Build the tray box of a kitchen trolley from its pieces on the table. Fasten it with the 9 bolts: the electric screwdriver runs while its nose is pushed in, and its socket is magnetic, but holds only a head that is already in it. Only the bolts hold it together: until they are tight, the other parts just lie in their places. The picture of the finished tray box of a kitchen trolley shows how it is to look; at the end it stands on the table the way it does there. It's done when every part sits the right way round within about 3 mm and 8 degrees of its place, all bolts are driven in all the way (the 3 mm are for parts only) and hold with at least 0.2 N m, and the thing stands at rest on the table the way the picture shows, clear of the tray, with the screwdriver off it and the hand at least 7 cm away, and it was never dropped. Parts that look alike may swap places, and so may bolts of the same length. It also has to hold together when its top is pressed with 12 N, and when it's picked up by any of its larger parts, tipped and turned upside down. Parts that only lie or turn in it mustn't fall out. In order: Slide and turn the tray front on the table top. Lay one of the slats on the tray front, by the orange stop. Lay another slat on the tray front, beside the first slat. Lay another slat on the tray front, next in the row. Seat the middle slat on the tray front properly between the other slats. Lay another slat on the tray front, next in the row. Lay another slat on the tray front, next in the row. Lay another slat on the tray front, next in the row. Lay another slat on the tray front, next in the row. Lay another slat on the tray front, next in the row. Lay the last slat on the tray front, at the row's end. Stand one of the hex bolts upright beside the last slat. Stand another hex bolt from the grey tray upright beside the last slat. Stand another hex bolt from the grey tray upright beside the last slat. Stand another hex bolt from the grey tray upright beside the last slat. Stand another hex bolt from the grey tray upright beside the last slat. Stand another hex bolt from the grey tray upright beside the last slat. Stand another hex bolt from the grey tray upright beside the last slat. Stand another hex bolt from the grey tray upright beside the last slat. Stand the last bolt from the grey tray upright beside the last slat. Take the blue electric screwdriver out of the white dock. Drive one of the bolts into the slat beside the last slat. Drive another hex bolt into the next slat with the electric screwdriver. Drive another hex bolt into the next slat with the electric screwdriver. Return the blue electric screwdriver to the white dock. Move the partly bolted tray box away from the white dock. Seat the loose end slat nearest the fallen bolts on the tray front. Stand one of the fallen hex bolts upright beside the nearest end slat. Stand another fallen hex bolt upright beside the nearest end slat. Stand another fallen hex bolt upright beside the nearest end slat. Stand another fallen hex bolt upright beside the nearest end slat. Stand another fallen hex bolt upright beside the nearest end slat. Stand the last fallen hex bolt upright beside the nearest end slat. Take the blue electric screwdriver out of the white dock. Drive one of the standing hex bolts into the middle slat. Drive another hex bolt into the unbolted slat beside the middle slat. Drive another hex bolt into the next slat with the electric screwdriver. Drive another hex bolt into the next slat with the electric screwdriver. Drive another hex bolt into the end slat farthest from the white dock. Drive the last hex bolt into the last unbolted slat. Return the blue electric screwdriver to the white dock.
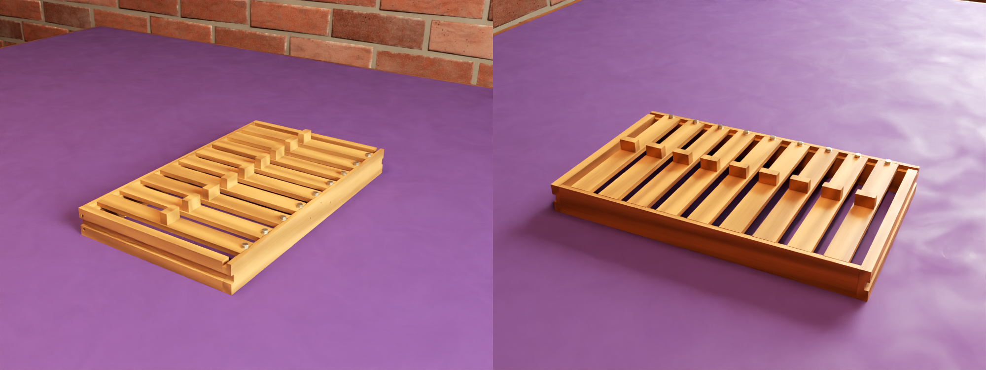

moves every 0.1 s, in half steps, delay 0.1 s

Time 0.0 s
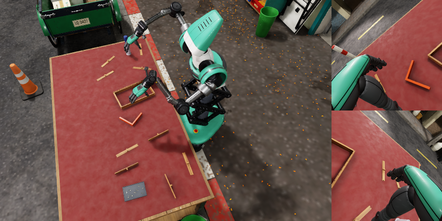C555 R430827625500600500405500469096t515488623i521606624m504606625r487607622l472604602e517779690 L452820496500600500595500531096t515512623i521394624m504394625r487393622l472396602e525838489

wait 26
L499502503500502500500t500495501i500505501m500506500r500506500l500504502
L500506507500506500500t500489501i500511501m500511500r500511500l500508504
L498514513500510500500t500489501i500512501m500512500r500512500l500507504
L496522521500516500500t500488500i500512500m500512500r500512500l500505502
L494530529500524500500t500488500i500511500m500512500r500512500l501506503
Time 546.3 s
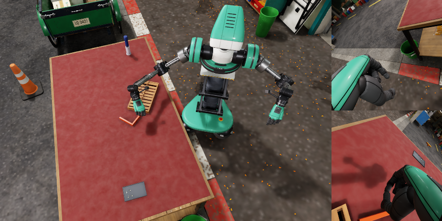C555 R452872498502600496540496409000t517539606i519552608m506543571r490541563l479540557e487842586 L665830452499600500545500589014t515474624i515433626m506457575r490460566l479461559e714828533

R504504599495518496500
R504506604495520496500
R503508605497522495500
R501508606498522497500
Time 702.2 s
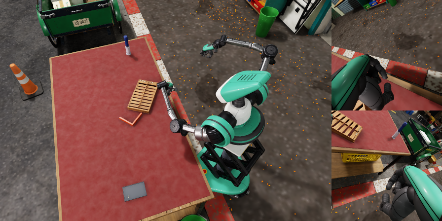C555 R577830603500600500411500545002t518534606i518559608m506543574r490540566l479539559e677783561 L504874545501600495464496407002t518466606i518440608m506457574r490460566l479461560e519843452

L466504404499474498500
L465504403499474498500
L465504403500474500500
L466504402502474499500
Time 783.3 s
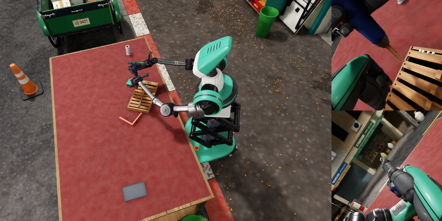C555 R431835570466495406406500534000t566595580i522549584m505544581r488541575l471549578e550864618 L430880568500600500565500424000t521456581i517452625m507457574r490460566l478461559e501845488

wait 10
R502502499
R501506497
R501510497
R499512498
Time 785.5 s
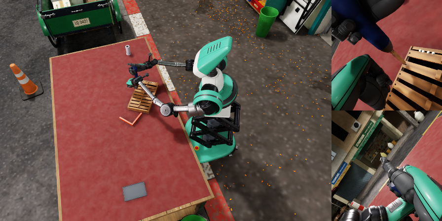C555 R431838569466495406406499534000t566595580i522549584m505544581r488541575l471549578e551865617 L430880568500600500565500424000t521456581i517452625m507457574r490460566l478461559e501845488

hold
R500498500
R500494500
R498494501
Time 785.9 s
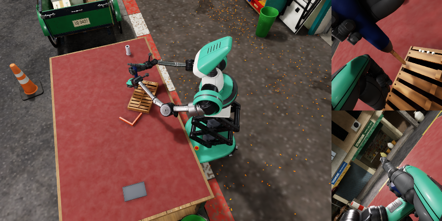C555 R431838569466495406406500534000t566595580i522549584m505544581r488541575l471549578e551865617 L430880568500600500565500424000t521456581i517452625m507457574r490460566l478461559e501845488

R497494502
R497496502
R498496501
hold
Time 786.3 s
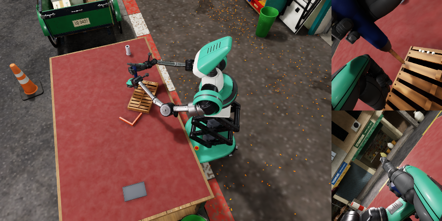C555 R430838570466495406406500534000t566595580i522549584m505544581r488541575l471549578e550865617 L430880568500600500565500424000t521456581i517452625m507457574r490460566l478461559e501845488

hold
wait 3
R501500497
R501504497
R499504498r500500496
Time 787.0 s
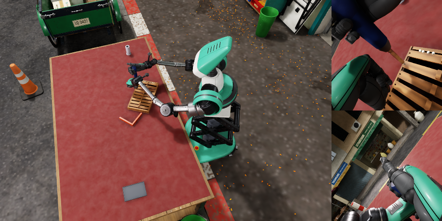C555 R430838569466495406406500534000t566595580i522549584m505544581r488541575l471549578e550865616 L430880568500600500565500424000t521456581i517452625m507457574r490460566l478461559e501845488

hold
hold
Rl500499499
hold
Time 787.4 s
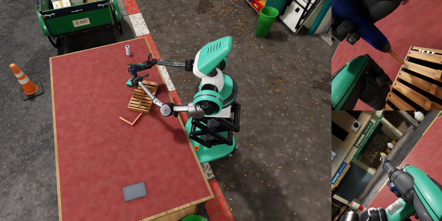C555 R430838569466495406406500534000t566595580i522549584m505544581r488541575l471549578e550865616 L430880568500600500565500424000t521456581i517452625m507457574r490460566l478461559e501845488

hold
hold
R502498499
R502494499
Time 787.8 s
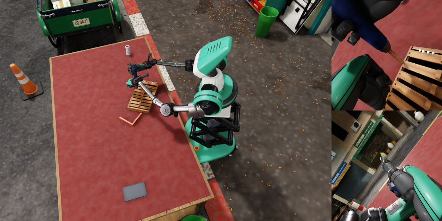C555 R430838569466495406406499534000t566595580i522549584m505544581r489541575l471549578e550865616 L430880568500600500565500424000t521456581i517452625m507457574r490460566l478461559e501845488

R501494502
R499494503
Rm500500495
hold
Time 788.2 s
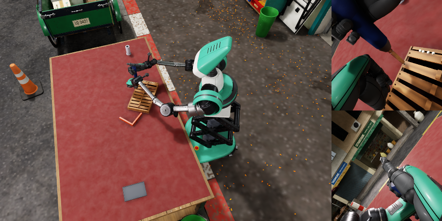C555 R429838570466495406406500534000t566595580i522549584m505544581r488541575l471548578e550865616 L430880568500600500565500424000t521456581i517452625m507457574r490460566l478461559e501845488

Ri500499496
Rm500500494
hold
Ri500499495
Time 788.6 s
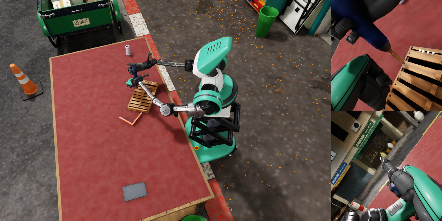C555 R429838570466495406406500534000t566595580i522548584m505543581r488540575l471548578e549865616 L430880568500600500565500424000t521456581i517452625m507457574r490460566l478461559e501845488

Rr500500496
R502500499
R502504499
hold
hold
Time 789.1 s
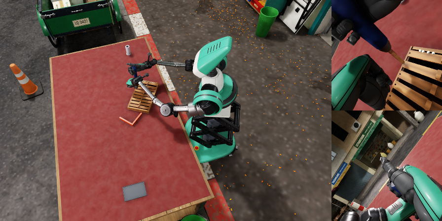C555 R429838569466495406406500534000t566595580i522548583m505543581r488540575l471548578e550865616 L430880568500600500565500424000t521456581i517452625m507457574r490460566l478461559e501845488

hold
hold
hold
hold
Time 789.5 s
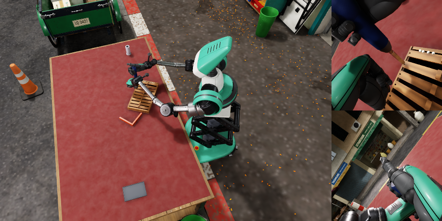C555 R429839569466495406406500534000t566595580i522548583m505543581r488540575l471548578e550865616 L430880568500600500565500424000t521456581i517452625m507457574r490460566l478461559e501845488

hold
R503500501
R502500499
R500500500
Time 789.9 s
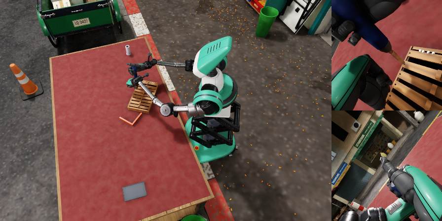C555 R430839569466495406406500534000t566595580i522548583m505543581r488540575l471548578e550865616 L430880568500600500565500424000t521456581i517452625m507457574r490460566l478461559e501845488

R500502500
hold
hold
hold
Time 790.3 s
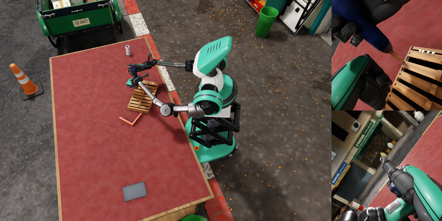C555 R429839570466495406406500534000t566595580i522548583m505543581r488540575l471548578e550866616 L430880568500600500565500424000t521456581i517452625m507457574r490460566l478461559e501845488

hold
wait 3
R502500499
R502502499
R502504499
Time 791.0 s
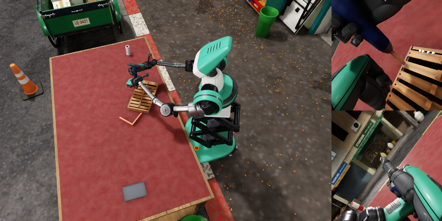C555 R430840569466495406406500534000t566595580i522548583m505543581r488540575l471548578e550866616 L430880568500600500565500424000t521456581i517452625m507457574r490460566l478461559e501845488

R500502500
hold
hold
hold
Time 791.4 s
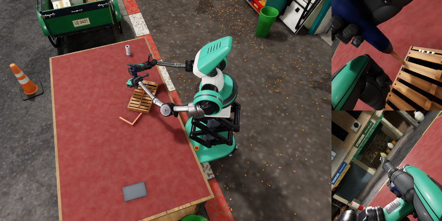C555 R430840569466495406406499534000t566595580i522548583m505543581r488540575l471548578e550866615 L430880568500600500565500424000t521456581i517452625m507457574r490460566l478461559e501845488

hold
hold
R500500500
R502496499
R503494501
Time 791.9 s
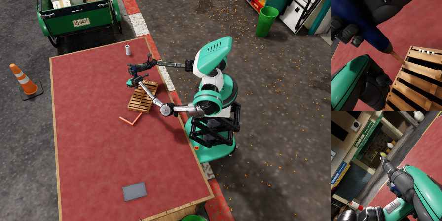C555 R429840569466495406406499534000t566595580i522548583m505543581r488540575l471548578e550866615 L430880568500600500565500424000t521456581i517452625m507457574r490460566l478461559e501845488

R501494502
hold
hold
hold
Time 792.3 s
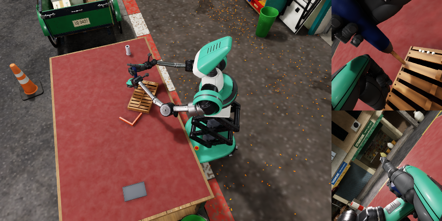C555 R429840570466495406406500534000t566595580i522548583m505543581r488540575l471548578e550866616 L430880568500600500565500424000t521456581i517452625m507457574r490460566l478461559e501845488

hold
R500498500
hold
Rl500499499
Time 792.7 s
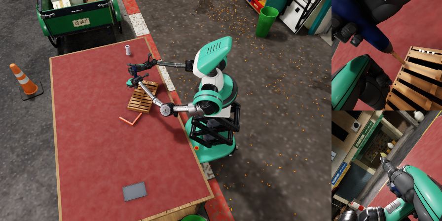C555 R429840570466495406406500534000t566595580i522548583m505543581r488540575l471548578e550866616 L430880568500600500565500424000t521456581i517452625m507457574r490460566l478461559e501845488

hold
R500502500
R500504500
Rl500499499
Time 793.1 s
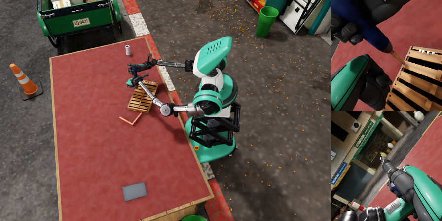C555 R429840570466495406406499534000t566595580i522548583m505543581r488540575l471548577e550866615 L430880568500600500565500424000t521456581i517452625m507457574r490460566l478461559e501845488

hold
hold
hold
hold
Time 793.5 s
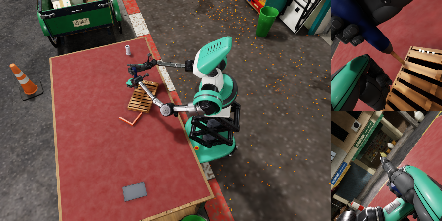C555 R429840569466495406406499534000t566595580i522548583m505543581r488540575l471548577e550866615 L430880568500600500565500424000t521456581i517452625m507457574r490460566l478461559e501845488

hold
R502502499
R501504497
hold
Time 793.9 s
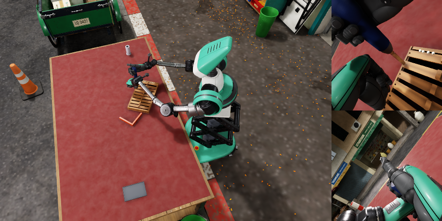C555 R429840569466495406406499534000t566595580i522548583m505543581r488540575l471548577e550866615 L430880568500600500565500424000t521456581i517452625m507457574r490460566l478461559e501845488

R499506498
R499506498
R499506498
hold
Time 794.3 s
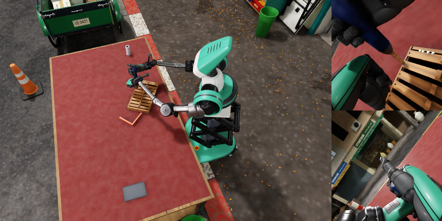C555 R429840569466496406406499534000t566595580i522548583m505543581r488540575l471547577e550866615 L430880568500600500565500424000t521456581i517452625m507457574r490460566l478461559e501845488

R502506499
R502508499
hold
hold
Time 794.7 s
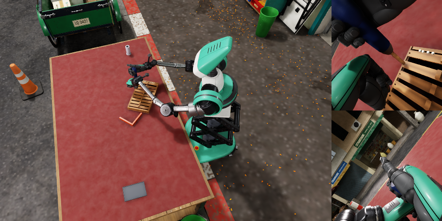C555 R429841569466496406406499534000t566595580i522548583m505543581r488540575l471547577e550866615 L430880568500600500565500424000t521456581i517452625m507457574r490460566l478461559e501845488

hold
R499508498
hold
hold
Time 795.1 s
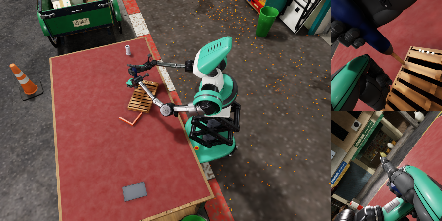C555 R429841569466496406406499534000t567595580i522548583m505543581r488540574l471547577e550866615 L430880568500600500565500424000t521456581i517452625m507457574r490460566l478461559e501845488

hold
hold
R500508500
hold
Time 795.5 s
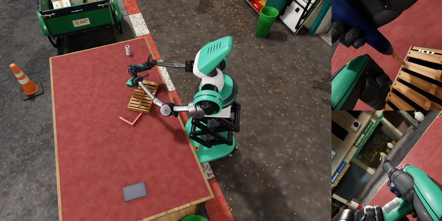C555 R429841569466496406406499534000t567595580i522548583m505543581r488540574l471547577e550866615 L430880568500600500565500424000t521456581i517452625m507457574r490460566l478461559e501845488

R499508498
hold
Rr500500496
hold
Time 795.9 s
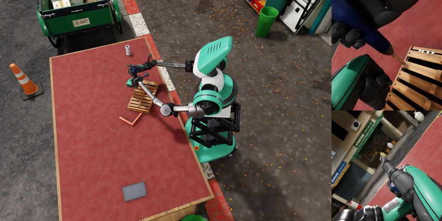C555 R429841569466496406406499534000t567595580i522548583m505543581r488540574l471547577e550866615 L430880568500600500565500424000t521456581i517452625m507457574r490460566l478461559e501845488

hold
Rl500499498
hold
hold
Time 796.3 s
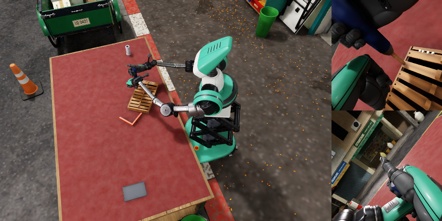C555 R429841569466496406406499534000t567595580i522548583m505543581r489540574l471547577e550866615 L430880568500600500565500424000t521456581i517452625m507457574r490460566l478461559e501845488

hold
hold
hold
R500508500
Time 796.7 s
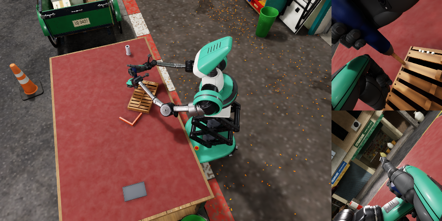C555 R429841569466496406406499534000t567595580i522548583m505543581r489540574l471547577e550866615 L430880568500600500565500424000t521456581i517452625m507457574r490460566l478461559e501845488

hold
hold
R502508499
hold
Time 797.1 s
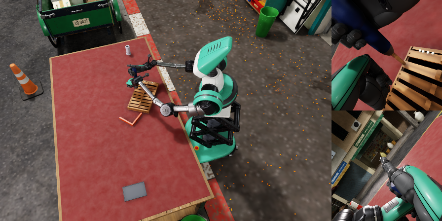C555 R429842569466496406406499534000t567595580i522548583m505543581r489540574l471547577e550866615 L430880568500600500565500424000t521456581i517452625m507457574r490460566l478461559e501845488

R500508500
hold
R499510498
hold
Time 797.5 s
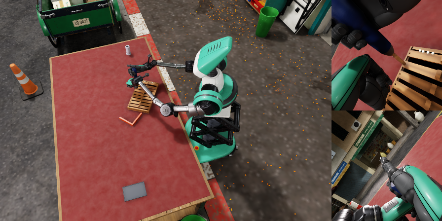C555 R429842569466496406406499534000t567595580i522548583m505543581r489540574l471547577e550866614 L430880568500600500565500424000t521456581i517452625m507457574r490460566l478461559e501845488

hold
hold
hold
hold
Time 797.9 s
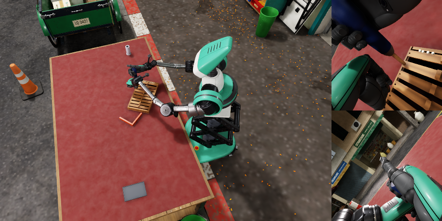C555 R429842569466496406406499534000t567595580i522548583m505543581r489540574l471547577e550866614 L430880568500600500565500424000t521456581i517452625m507457574r490460566l478461559e501845488

R500508500r500500496
Ri500499495m500501494l500499499
R500510500
Rr500500496
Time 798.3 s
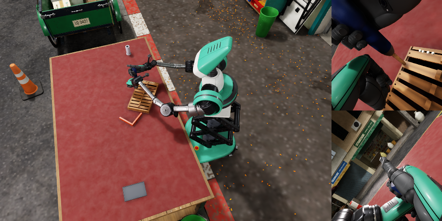C555 R429842569466496406406499534000t567594580i522547583m505542580r489539574l471546577e550866614 L430880568500600500565500424000t521456581i517452625m507457574r490460566l478461559e501845488

hold
hold
hold
hold
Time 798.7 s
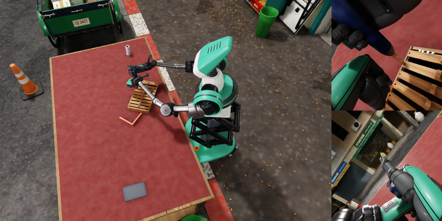C555 R429842569466496406406499534000t567594580i521547583m505542580r489539573l471546577e550866614 L430880568500600500565500424000t521456581i517452625m507457574r490460566l478461559e501845488

R500510500
hold
hold
hold
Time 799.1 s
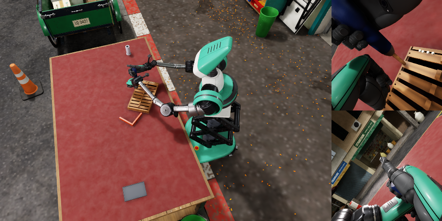C555 R429842569466496406406499534000t567594580i521547583m505542580r489539573l471546577e550866614 L430880568500600500565500424000t521456581i517452625m507457574r490460566l478461559e501845488

hold
hold
hold
hold
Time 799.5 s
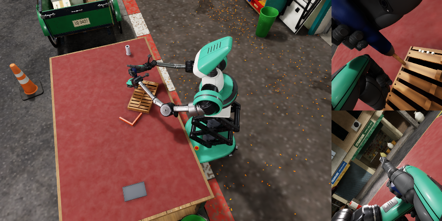C555 R429842569466496406406499534000t567594580i521547583m505542580r489539573l471546577e550866614 L430880568500600500565500424000t521456581i517452625m507457574r490460566l478461559e501845488

hold
hold
hold
R500508500
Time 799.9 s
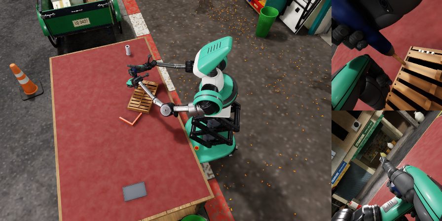C555 R429842569466496406406499534000t567594580i521547583m505542580r489539573l471546577e550866614 L430880568500600500565500424000t521456581i517452625m507457574r490460566l478461559e501845488

R498504501 L500500500
R498502504
R493500511494500497500
R487498521487500494500l500499498
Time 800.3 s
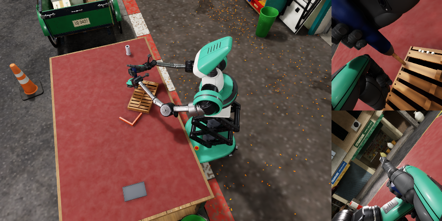C555 R429842569466496406406499534000t567594580i521547583m505542580r489539574l471546577e550866614 L430880568500600500565500424000t521456581i517452625m507457574r490460566l478461559e501845488

R482500533480500489500
R477500544472500484500
R474504547469500483500
R472506548468500481500
